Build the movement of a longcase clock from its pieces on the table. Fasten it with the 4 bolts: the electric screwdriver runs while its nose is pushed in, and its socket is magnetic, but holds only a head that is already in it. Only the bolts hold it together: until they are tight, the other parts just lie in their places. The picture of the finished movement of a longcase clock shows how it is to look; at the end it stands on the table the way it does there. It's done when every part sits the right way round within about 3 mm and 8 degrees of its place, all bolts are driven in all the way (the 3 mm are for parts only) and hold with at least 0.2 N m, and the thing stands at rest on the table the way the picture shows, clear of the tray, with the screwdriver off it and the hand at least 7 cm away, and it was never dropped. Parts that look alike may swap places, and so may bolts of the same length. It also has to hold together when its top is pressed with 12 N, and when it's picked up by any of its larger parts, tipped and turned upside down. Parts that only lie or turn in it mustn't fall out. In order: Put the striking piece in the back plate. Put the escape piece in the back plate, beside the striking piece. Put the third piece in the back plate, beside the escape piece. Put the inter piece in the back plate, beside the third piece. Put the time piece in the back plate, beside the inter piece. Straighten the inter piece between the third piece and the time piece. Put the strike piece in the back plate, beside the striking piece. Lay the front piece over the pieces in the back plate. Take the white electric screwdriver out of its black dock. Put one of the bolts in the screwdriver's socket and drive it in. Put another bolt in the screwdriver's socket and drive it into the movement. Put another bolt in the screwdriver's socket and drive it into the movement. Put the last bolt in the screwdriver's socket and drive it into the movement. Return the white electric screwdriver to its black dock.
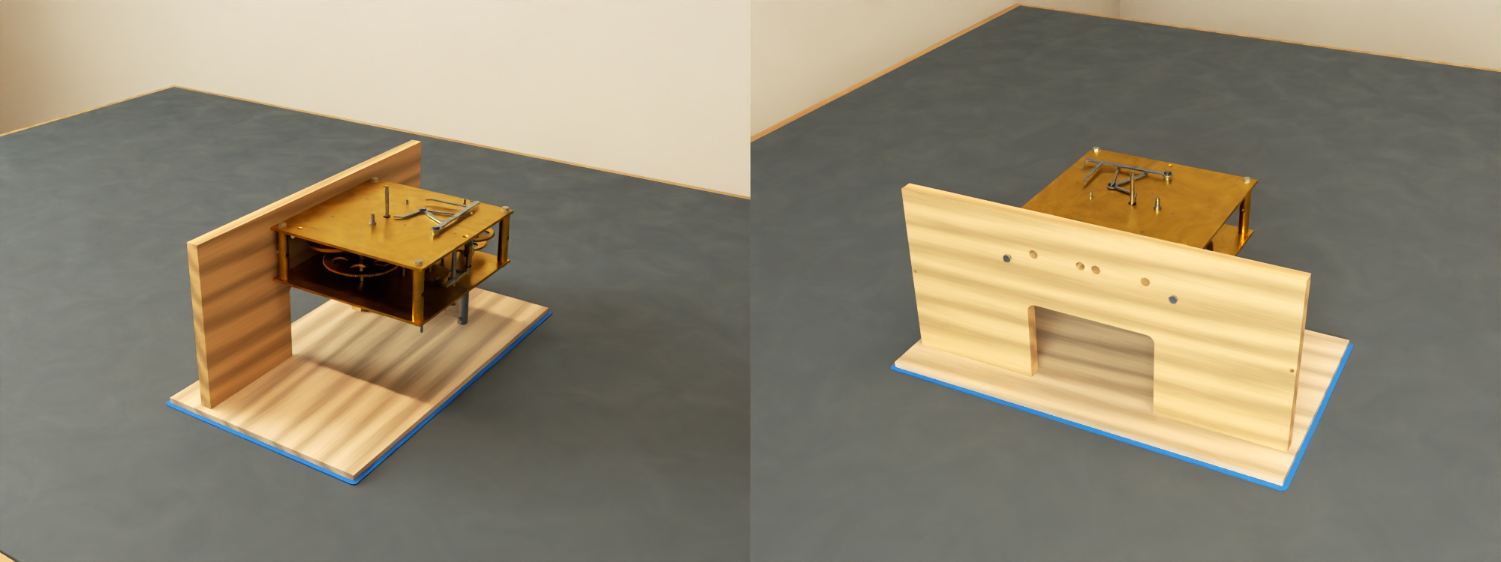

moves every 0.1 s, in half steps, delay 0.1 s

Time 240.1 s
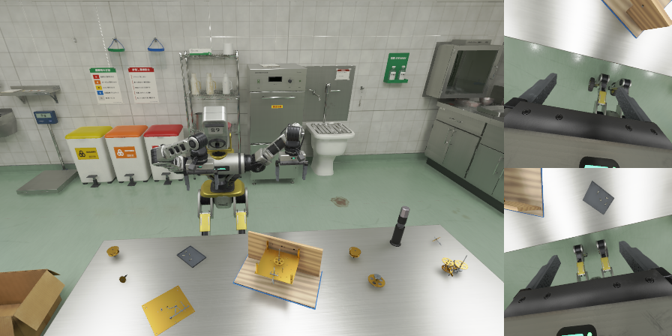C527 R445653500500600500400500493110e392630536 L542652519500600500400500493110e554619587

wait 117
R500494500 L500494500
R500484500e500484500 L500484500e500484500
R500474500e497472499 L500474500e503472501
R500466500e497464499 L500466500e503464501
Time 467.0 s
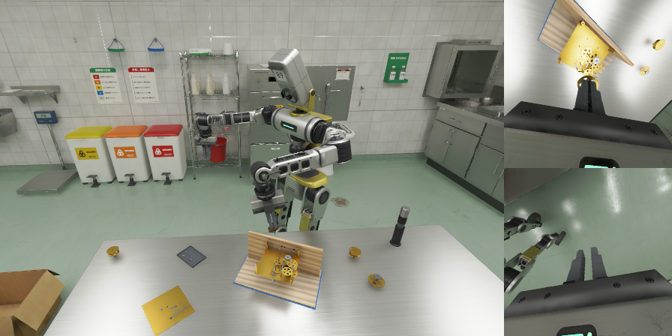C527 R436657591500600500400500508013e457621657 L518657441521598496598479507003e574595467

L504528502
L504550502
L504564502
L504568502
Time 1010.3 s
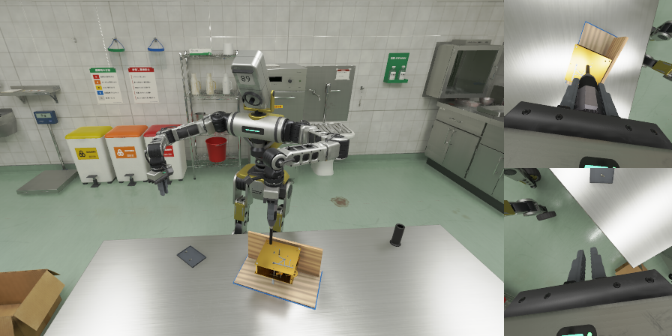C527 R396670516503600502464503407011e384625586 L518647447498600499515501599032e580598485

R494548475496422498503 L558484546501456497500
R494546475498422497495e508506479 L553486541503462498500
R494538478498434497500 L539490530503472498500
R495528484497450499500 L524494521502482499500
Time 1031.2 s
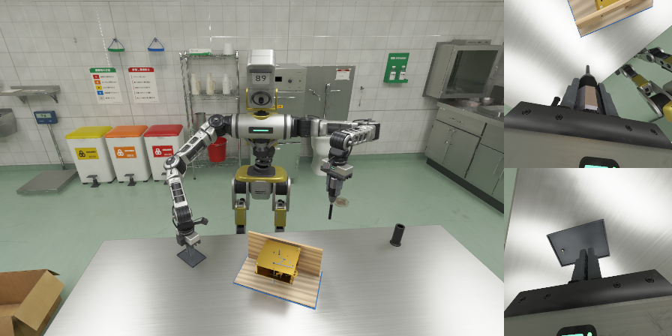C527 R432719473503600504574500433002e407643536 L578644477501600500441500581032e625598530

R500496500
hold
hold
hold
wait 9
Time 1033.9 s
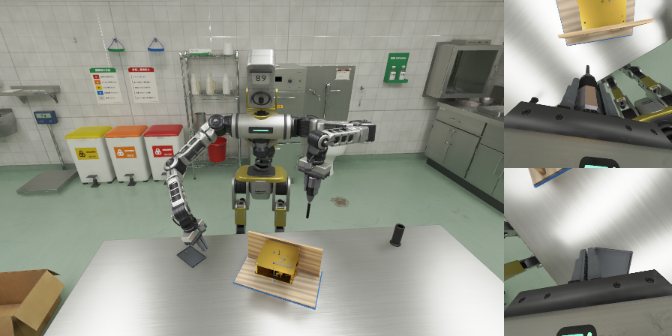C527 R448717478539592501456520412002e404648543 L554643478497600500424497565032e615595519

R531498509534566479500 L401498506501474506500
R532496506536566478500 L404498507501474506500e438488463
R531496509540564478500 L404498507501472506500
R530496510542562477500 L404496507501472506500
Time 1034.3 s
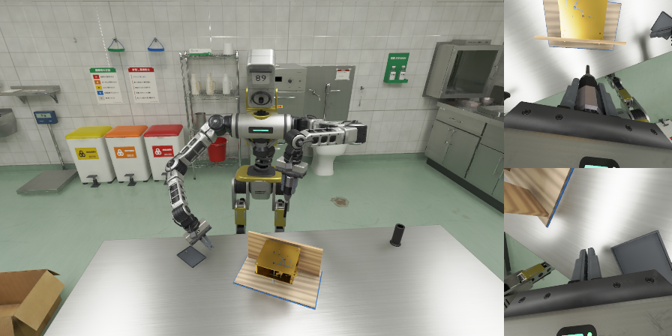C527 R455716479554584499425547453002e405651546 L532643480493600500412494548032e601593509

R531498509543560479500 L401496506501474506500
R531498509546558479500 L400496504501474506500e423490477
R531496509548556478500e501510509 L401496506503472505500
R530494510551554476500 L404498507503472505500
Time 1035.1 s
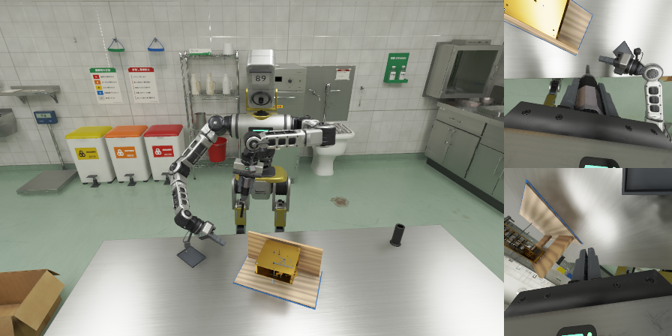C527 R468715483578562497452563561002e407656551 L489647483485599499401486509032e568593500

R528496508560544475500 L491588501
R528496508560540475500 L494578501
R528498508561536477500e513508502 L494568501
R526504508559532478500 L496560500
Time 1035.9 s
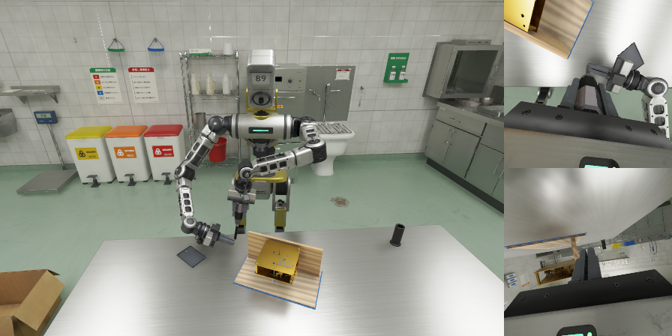C527 R478716486591540494507500600002e413662553 L484677484485599499401485506032e562609499

hold
hold
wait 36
L499500503
L498504508
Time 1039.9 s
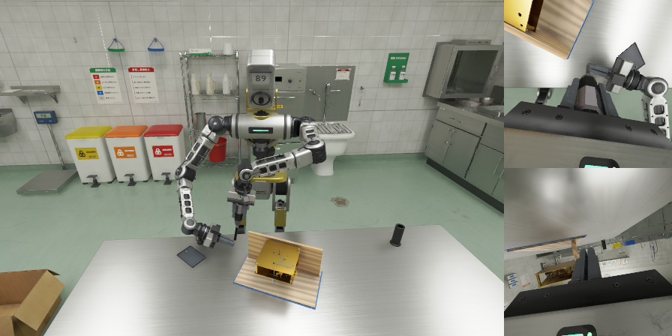C527 R478717486591540494507500600002e413662553 L484678484485599499401485506032e562609499

L497508511e497498499
Re500498500 L497508511
R500498500 L497506507
L499506503
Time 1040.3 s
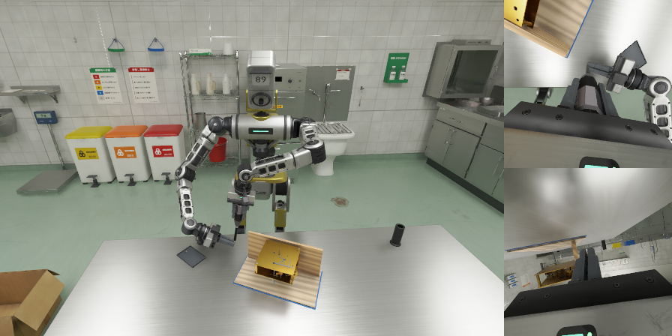C527 R478717486591540494507500600002e413663553 L484680485485599499401485506032e561609499

L500506500
L500502500
L500502500
L500504500
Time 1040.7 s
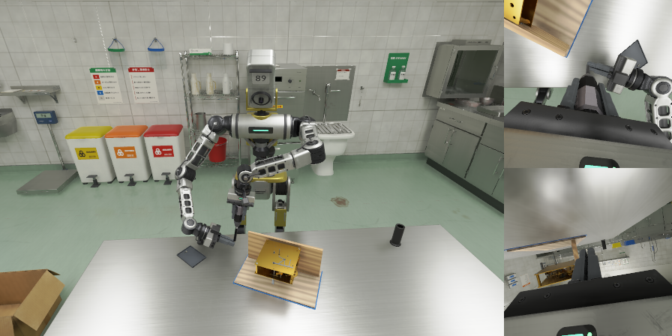C527 R478717486591540494507500600002e413662553 L483681486485599499401485506032e561609499

L500504500
L498504501
L498506501
L498508501
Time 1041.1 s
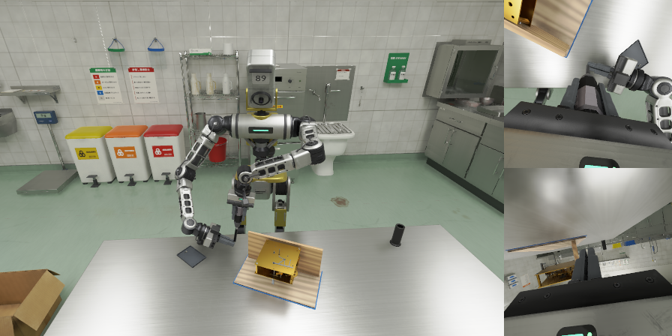C527 R478717486591541494507500600002e413662553 L483682486485599499401485506032e560610499

L497508502
L496508500
hold
L498506501
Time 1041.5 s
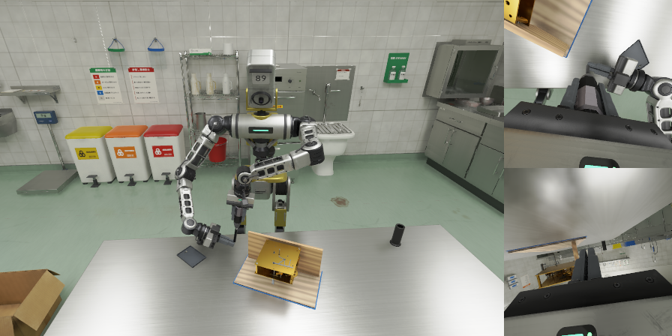C527 R478717486591541494507500600002e413662553 L483683486486599499401486506032e560610499

L503506501501500506500
L511506498501500513500
L517506497501500518500
L517508497502500520500
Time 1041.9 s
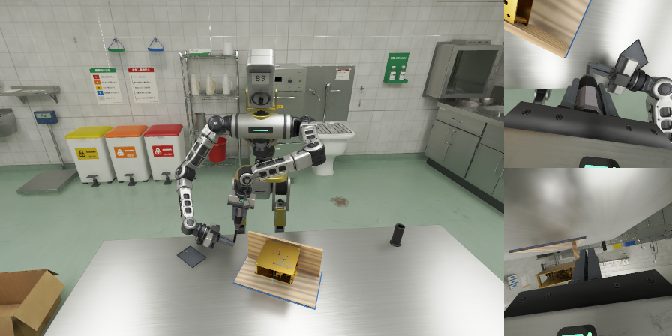C527 R478717486591541494507500600002e413662553 L484684486481598500402482506032e563612499

L515508498501500518500
L515508498500500519500
L516508500500500519500
L516508500500500519500
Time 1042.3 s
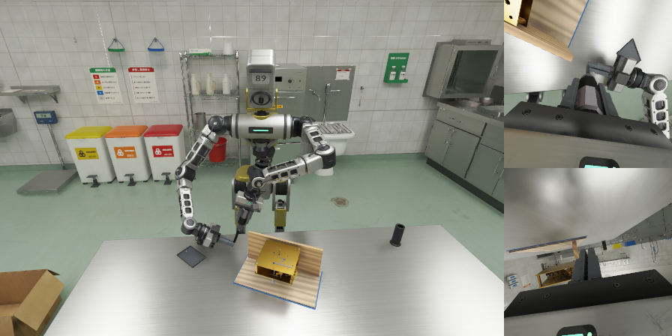C527 R478717486591541493507500600002e413662553 L488685485468595502405468506032e574615500

L512506500500498512500
L500502500499498503500
L496502500499500498500
L498504501499500503500
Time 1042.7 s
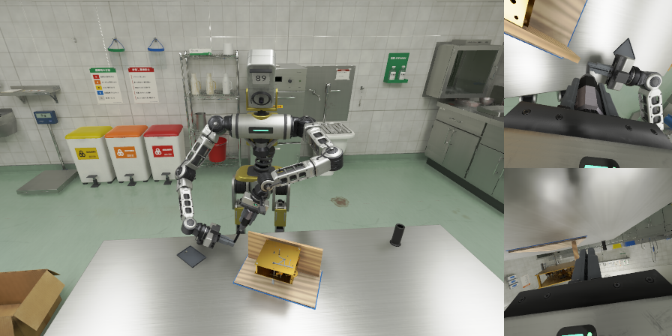C527 R478717486591541494507500600002e413662553 L491686485461592502408461505032e580617501

L503506501
L502504499500500504500
L500502500
L500498500
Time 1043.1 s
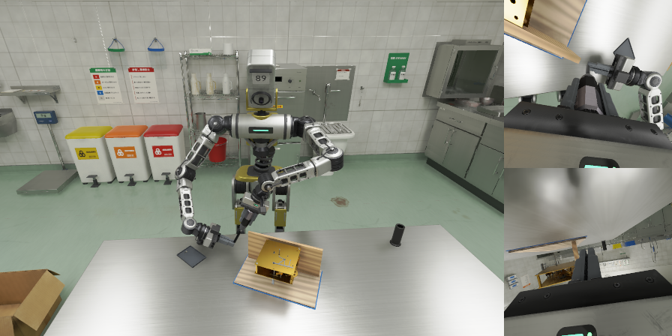C527 R478717486591541494507500600002e413662553 L491686485459591502409459506032e581618501

L501496502
L501496502
L500496500
hold
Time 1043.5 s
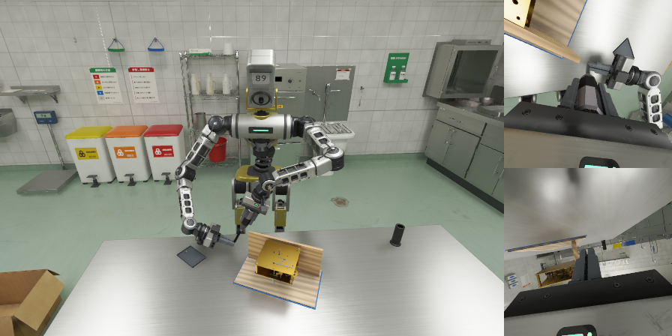C527 R478717486591540494507500600002e413662553 L491685485459591502409459506032e582618501

hold
hold
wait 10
R501500502500500500515
R501500502500500500510
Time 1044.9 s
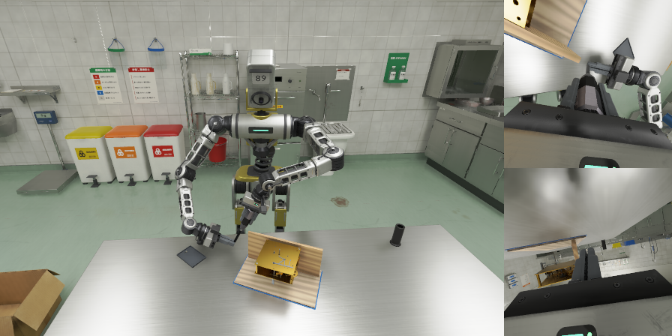C527 R478717486591540494507500600002e413662553 L491685485459591502409459506032e582617501

hold
hold
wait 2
R497500499
R488496500
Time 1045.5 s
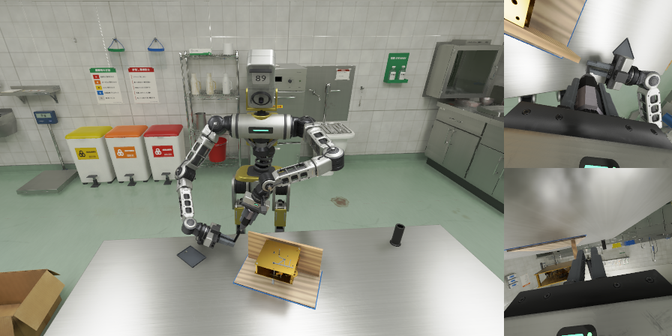C527 R478717487591540494507500600012e413662553 L491685485459591502409459506032e582618501

R479490501
R473486502
R473486502
R475490501
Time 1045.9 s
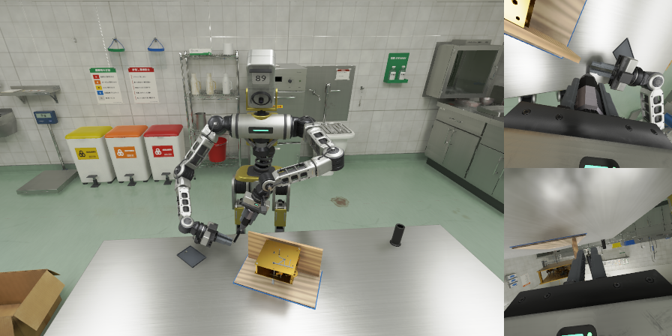C527 R474715487591540494507500600012e411661554 L491685485459591502409459506032e582618501

R482492501
R490496499
hold
R500500500
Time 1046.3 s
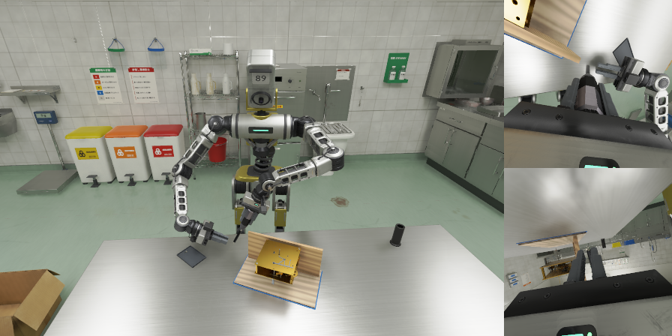C527 R470713487591540494507500600012e409660554 L491685485459591502409459506032e582618501

hold
hold
hold
hold
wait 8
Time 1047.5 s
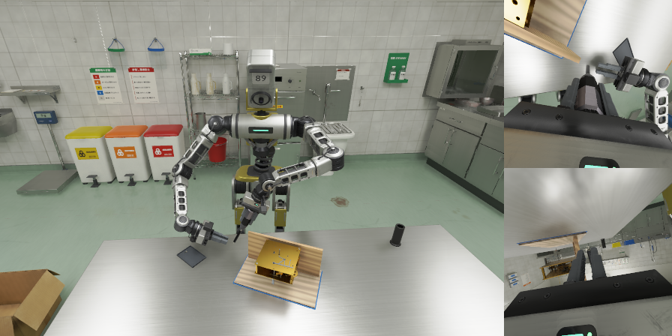C527 R470713487591540494507500600012e409660554 L491685485459591502409459506032e582618501

hold
hold
hold
hold
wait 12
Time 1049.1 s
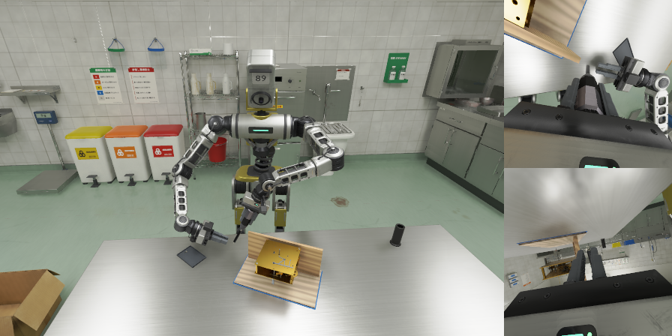C527 R470713487591540494507500600012e409660554 L491685485459591502409459506032e582618501

hold
hold
hold
hold
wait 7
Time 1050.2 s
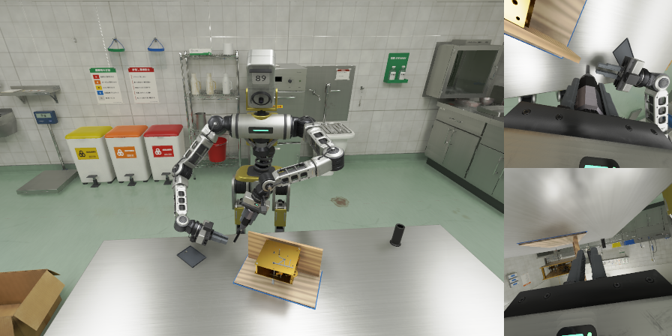C527 R470713487591540494507500600012e409660554 L491685485459591502409459506032e582618501

hold
hold
hold
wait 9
R494490501488494507500 L501484502
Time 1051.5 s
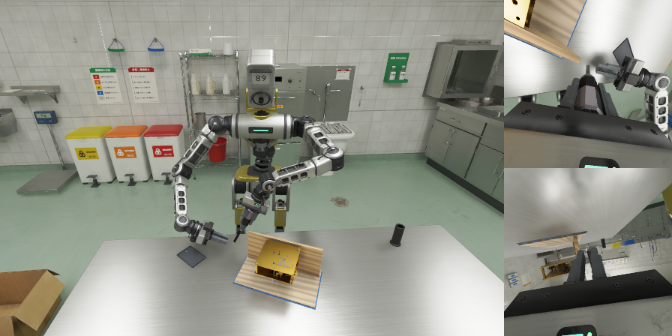C527 R470713487591540494507500600012e409660554 L491685485459591502409459506032e582618501

R482476501473486517500 L501468502
R472464500459478525500 L501446502
R468458501452470529500 L499428503e506458499
R467452499451464532500 L500416500
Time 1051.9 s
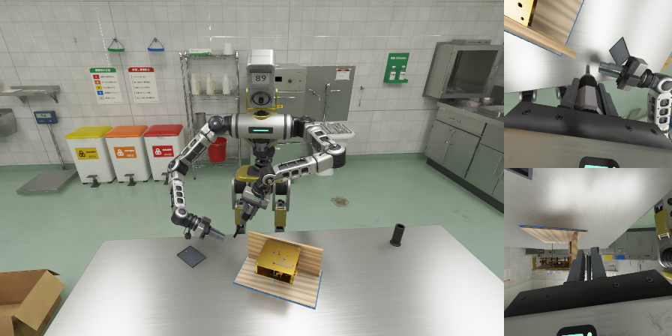C527 R466707487585552494492524597012e404656556 L491676485459591502409459506032e583615501

R467452499452462533500 L502414499499502498500
R465452500454460532500 L508414490493514497500
R463450501458458530500 L518416480488530491500
R462450499460454531500 L529434471483544487500
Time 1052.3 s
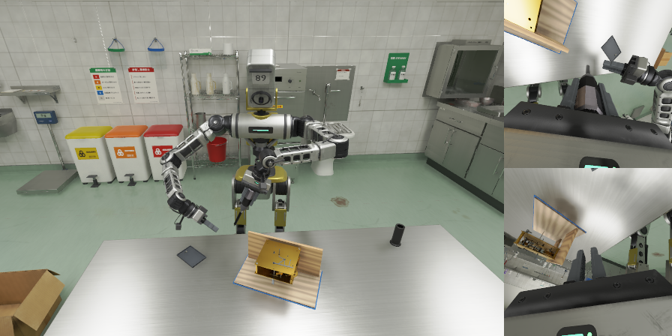C527 R458697487571570496456549575012e396646556 L493658484461592502409461514032e584605501

R462452499463452532500 L534454468479556485500e494466501
R463452501466450532500 L539472465480564482500
R463452501468448531500 L539484465480566479500
R462452499471446529500 L539494465481566481500
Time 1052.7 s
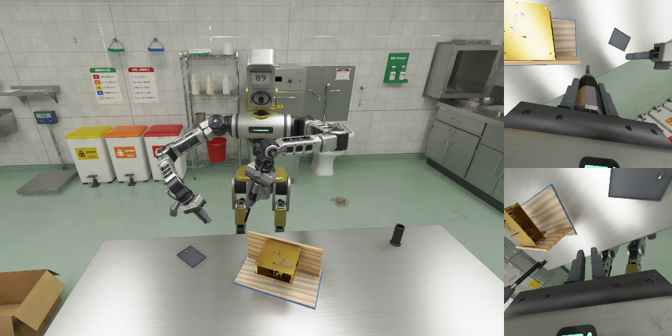C527 R450686487553584497422551537012e392638555 L501649477475597502421478557032e583598501

R462452499476444531500 L543498462484566482500
R463450501479444531500 L542500461489566481500
R464448503481442530500 L539500460491566482500e483490499
R463448501483440529500e496470481 L532500469494558483500
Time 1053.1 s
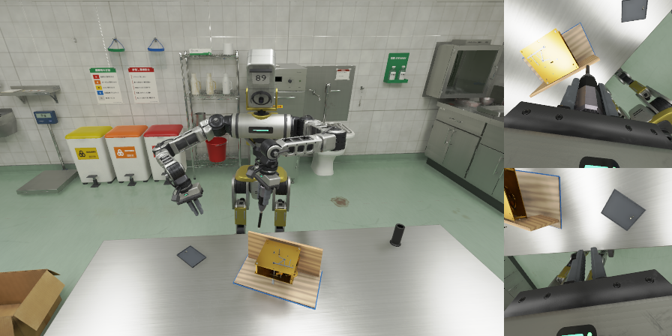C527 R441675487533594499406533490012e390632552 L510649468490599501457494590032e580597501

R464448498487440529500 L524496478497544488500
R462448499493440530500 L513498487499524494500
R465450500494440529500 L506500494499508498500
R472458500497450523500
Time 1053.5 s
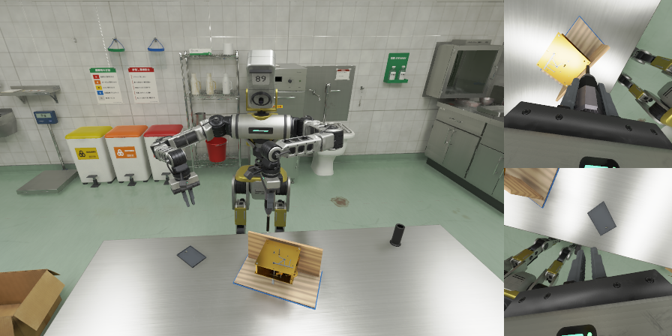C527 R433663487511599500417509445012e390626548 L514649464498600501483499599032e577596501

R479468501499464517500e502476487
R488482500499480510500
R496494500500494504500
hold
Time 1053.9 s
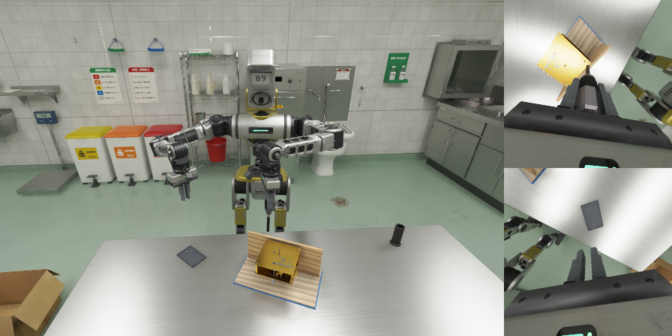C527 R429657487500600500431500427012e391621545 L515649464498600501483499599032e577596501

hold
hold
hold
hold
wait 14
